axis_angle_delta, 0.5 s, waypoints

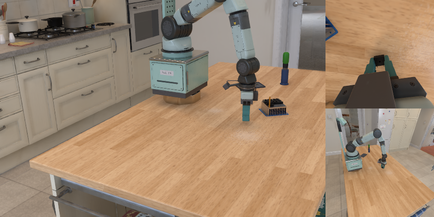R 418 -177 32, -1 0 -100, 37 -93 0, 28. Camera 955 -1665 642, -51 79 -34, 85 53 -4

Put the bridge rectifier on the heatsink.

position: 2.3 4.6 8.7; rotation: -0.01 -0.02 -1.00 20.4; gripper: 0.0
